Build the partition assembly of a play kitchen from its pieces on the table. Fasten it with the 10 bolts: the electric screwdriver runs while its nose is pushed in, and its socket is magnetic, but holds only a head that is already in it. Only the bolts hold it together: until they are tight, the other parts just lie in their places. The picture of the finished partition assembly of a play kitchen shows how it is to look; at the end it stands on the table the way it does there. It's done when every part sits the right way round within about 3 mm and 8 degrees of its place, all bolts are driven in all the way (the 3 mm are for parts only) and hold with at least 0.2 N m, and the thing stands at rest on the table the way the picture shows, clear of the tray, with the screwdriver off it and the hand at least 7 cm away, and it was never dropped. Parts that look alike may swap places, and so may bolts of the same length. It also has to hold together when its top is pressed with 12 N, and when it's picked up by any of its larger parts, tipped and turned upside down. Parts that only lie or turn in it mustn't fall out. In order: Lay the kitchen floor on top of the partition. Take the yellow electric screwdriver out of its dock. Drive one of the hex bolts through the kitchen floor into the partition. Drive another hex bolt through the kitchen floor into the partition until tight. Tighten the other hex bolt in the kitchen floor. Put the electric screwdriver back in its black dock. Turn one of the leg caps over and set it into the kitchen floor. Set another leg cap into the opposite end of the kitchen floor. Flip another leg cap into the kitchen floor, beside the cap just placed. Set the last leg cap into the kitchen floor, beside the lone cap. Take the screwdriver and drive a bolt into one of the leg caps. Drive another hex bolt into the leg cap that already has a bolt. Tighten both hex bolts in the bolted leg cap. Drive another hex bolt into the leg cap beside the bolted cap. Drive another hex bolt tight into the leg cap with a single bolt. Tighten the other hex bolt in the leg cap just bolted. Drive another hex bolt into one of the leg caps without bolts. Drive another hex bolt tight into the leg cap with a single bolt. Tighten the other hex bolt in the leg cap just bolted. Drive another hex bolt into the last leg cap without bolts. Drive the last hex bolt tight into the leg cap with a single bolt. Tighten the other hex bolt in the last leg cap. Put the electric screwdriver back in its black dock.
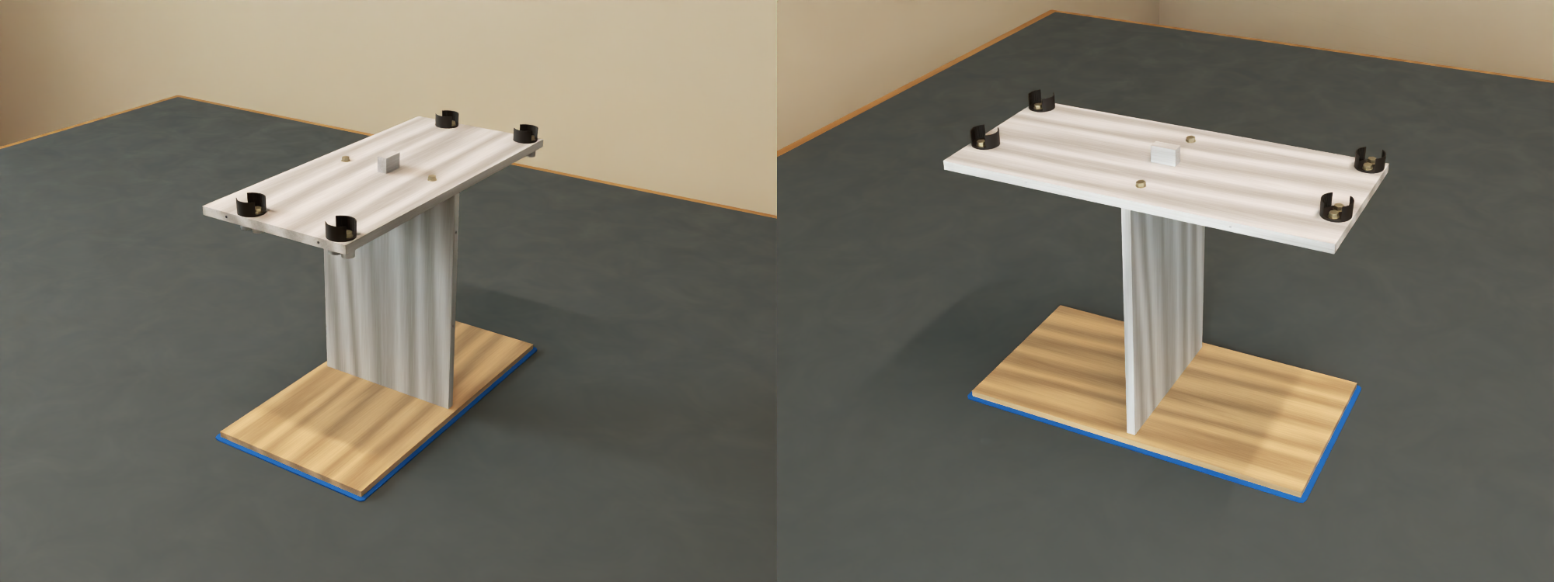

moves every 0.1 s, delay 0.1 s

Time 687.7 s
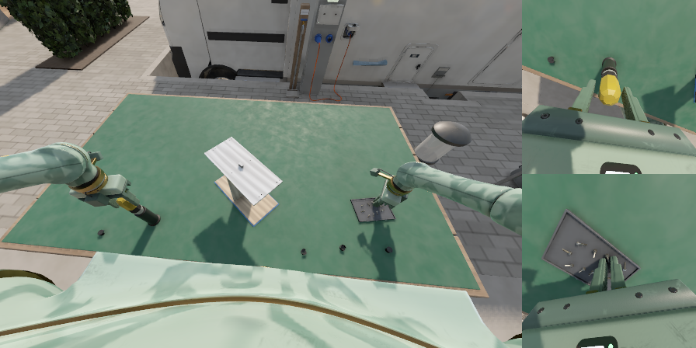C557 R617670325501600500556499583008e619570268 L394634307501600503599498511048e362542253 E505557

L500515500
L499510500
hold
hold
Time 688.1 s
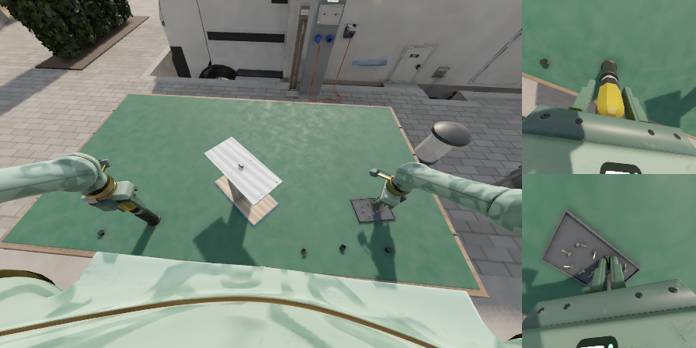C557 R617670325501600500556499583008e619570268 L394640307501600504599498512048e363544255 E505557

hold
L500500500500500500460
L500500500500500500460
L500500500500500500466
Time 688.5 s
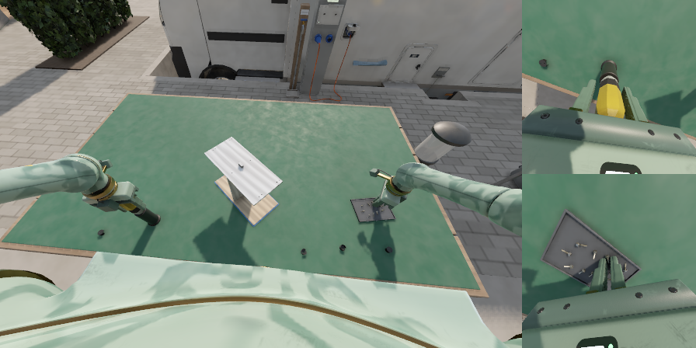C557 R617670325501600500556499583008e619570268 L394640307501600504599498512033e363545255 E505557

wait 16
L500498500
R499501500 L500495499
R499501500500499500503 L500488499
R499501500500499500503 L501479500
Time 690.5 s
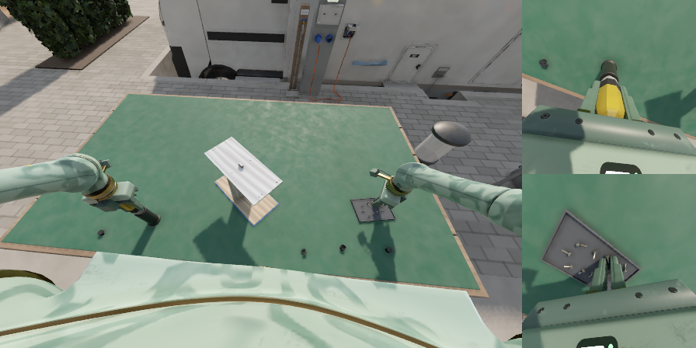C557 R617670325501600500556499583008e619570268 L394640307501600504599498511033e363544255 E505557

R499501499500500500490 L502470501
L501463501
L501458500
R500501500 L502456500
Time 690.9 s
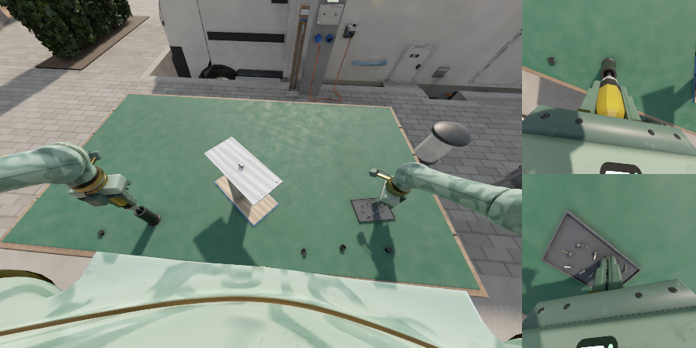C557 R617670325501600501555499583002e619570268 L394627307501600504599498512033e362538249 E505557

L504455501
L508456502
L514458502499501499500
L521459502499502498500
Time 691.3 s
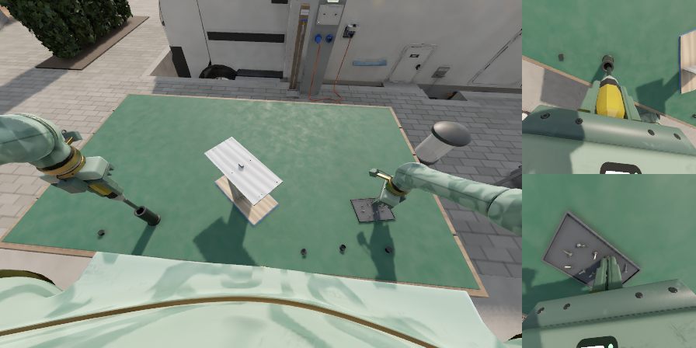C557 R617670325501600501555499583002e619570268 L396608307501600504599499512033e361534246 E505557

L528461502500502498500
L533466503500502498500
L538471503500503498500
L542473503500503497500
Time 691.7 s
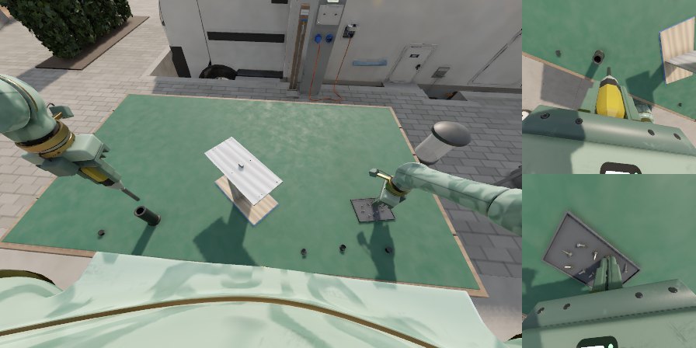C557 R617670325501600501555499583002e619570269 L406595308503600504600496509033e362536250 E505557

L545476502500502497500
L546477502499502497500e512511542
L547479502499502498500
L548483502500502498500
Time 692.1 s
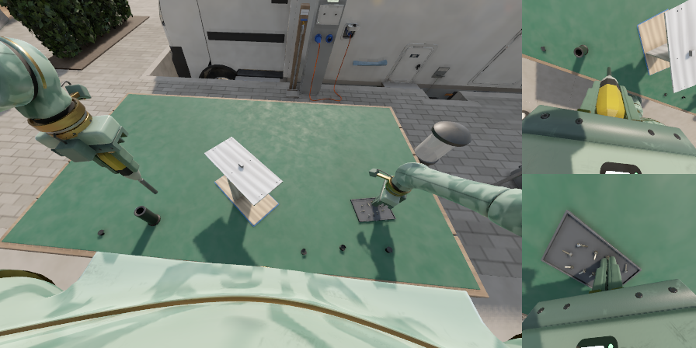C557 R617670325501600500555499583002e619570268 L424585309507600503600492506033e365541264 E505557

L549487502500502497500
L549488503500503497500
L549489504500503497500
L550491503500502497500
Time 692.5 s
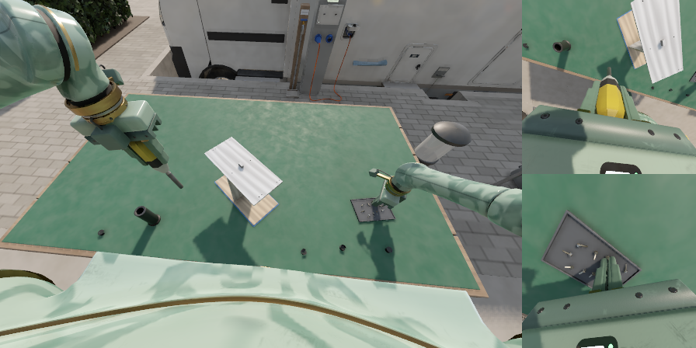C557 R617670325501600500555499583002e619570268 L447578310511599502599489502033e378543288 E505557

L550492503500502497500
L551493504501502497500
L551494505501502497500
L550495505500502497500
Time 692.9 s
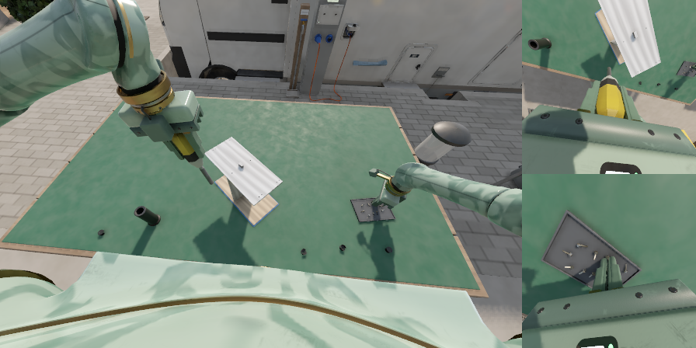C557 R617670325501600500555499583002e619570268 L465576312513599502599487499033e390541301 E505557

L550496504500502497500e544502526
L549497503501502497500
L549498502500502497500
L550499502500502497500
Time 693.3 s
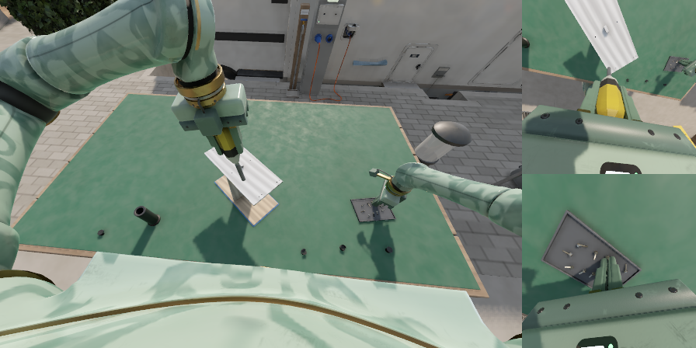C557 R617670325501600500555499583002e619570268 L486574313516599502599484496033e408541312 E505557

L551500503500502497500e546505512
L551500504501502497500
L549502504501502497500
L543504504501502497500e538510503
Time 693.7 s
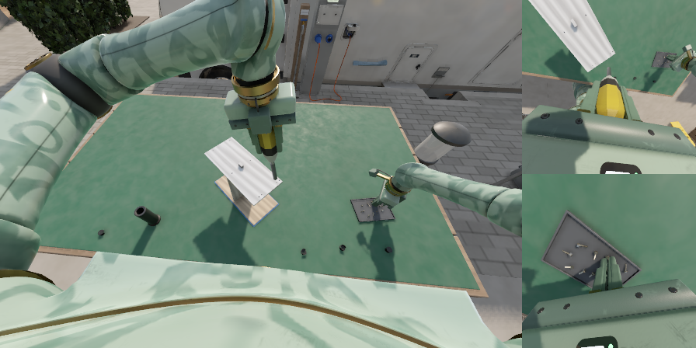C557 R617670326501600501555499583002e619571268 L509575315520598501598481493033e432542318 E505557

L534505503501502497500
L523503502
L514500501
L506499500500500499500
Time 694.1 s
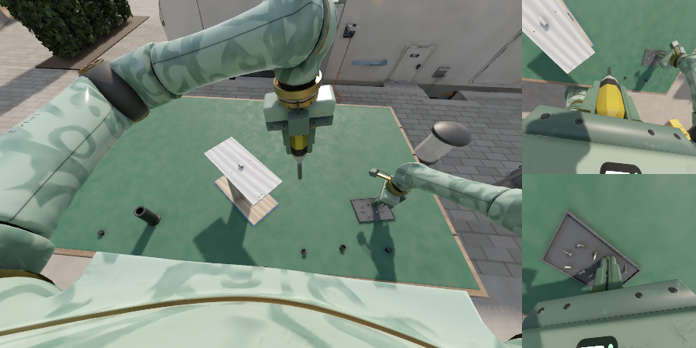C557 R617670325501600500555499583002e619570268 L522576316522598502597478491033e442544318 E505557

hold
hold
hold
L500499500
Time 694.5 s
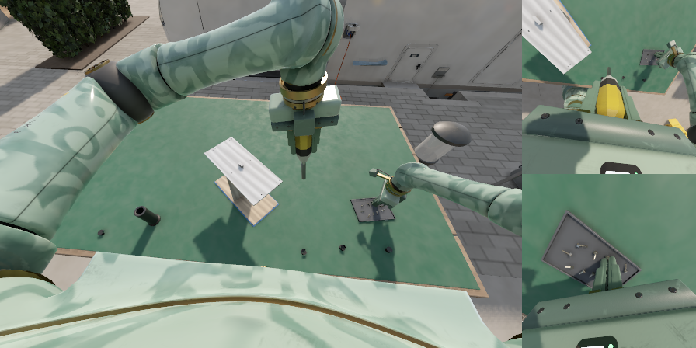C557 R617670325501600501555499583002e619570268 L523577316522597502597478491033e442544318 E505557

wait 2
R500499499
R499496499
R496489499500499501500
R490481499501498504500e509486496
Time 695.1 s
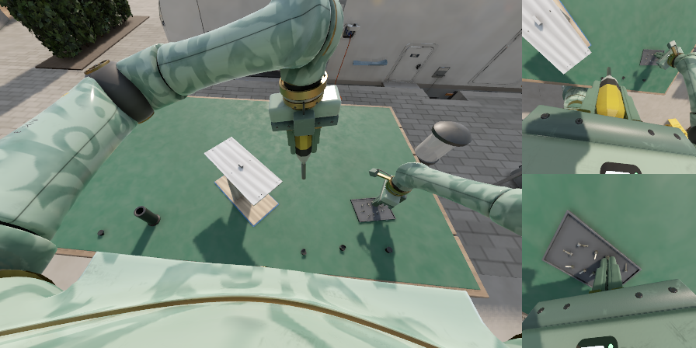C557 R616669325501600500555499583002e619570268 L523577316522597502597478491033e442544318 E505557

R479477497501497508500
R468475496501496513500
R458473494502494517500
R452471492503492520500
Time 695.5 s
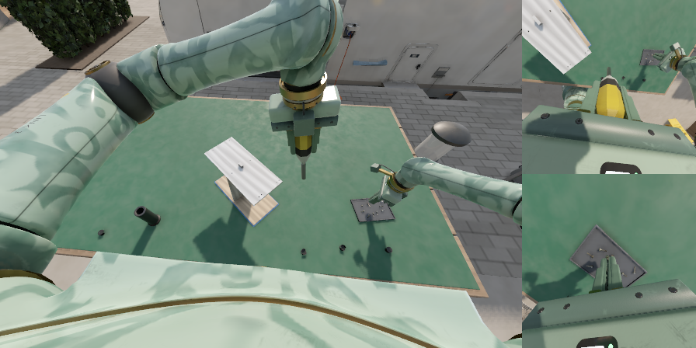C557 R607660324488599502551504586002e624565265 L523577316522597502597478491033e442544318 E505557

R448470492504492521500
R446470493505492522500
R446471493505492522500
R448470492506492522500
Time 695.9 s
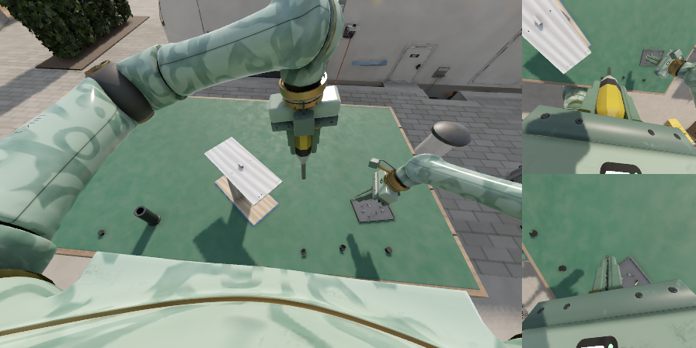C557 R583646321456590505536512592002e628562258 L523577316522597502597478491033e442544318 E505557

R448469493506493522500
R448469495507493522500e501503496
R448469495507493522500
R448468495508494522500
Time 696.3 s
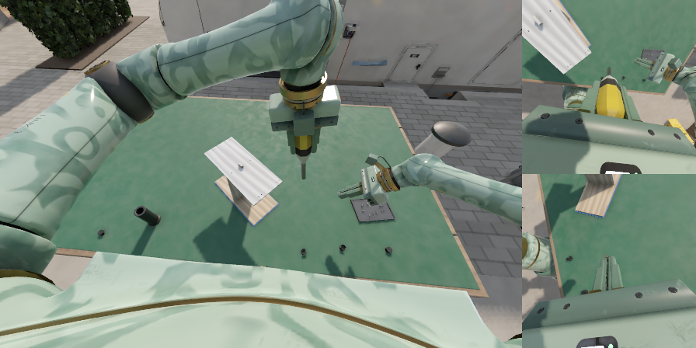C557 R562633318431572507523512597002e629563256 L523577316522597502597478491033e442544318 E505557

R448469493509495522500
R447471492509495522500
R451474492508496520500
R456475494508497518500e492517501
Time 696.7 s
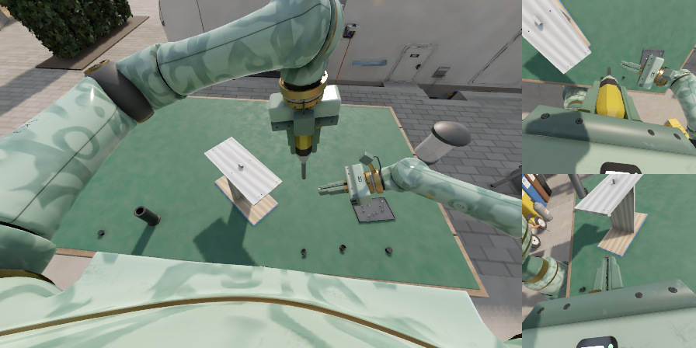C557 R543623316414550508514507599002e627568255 L523576316522597502597478491033e442544318 E505557

R467481495506498514500
R478487496504499509500
R490494498502499505500
R496497499
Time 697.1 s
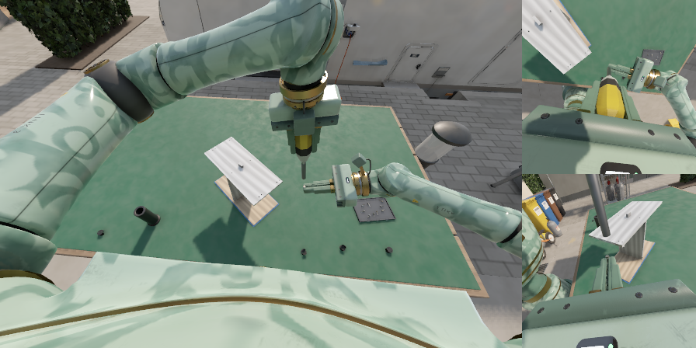C557 R531616314406534509510501599002e624574255 L523576316522597502597478491033e442544318 E505557

hold
hold
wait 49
L500501499
L500504498
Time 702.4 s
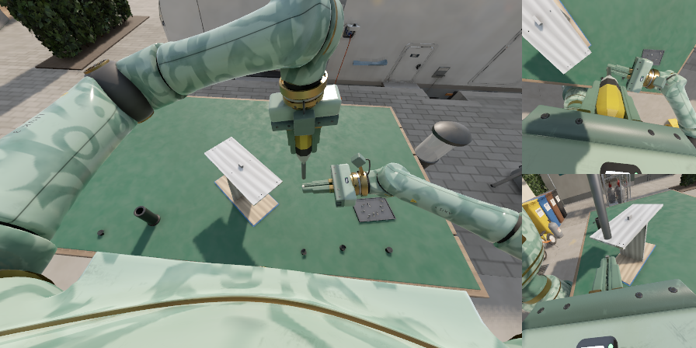C557 R530616314406533509510501600002e624574255 L523576316522597502597478491033e442544318 E505557

L500508496
L500510495
L500511495
L501509496
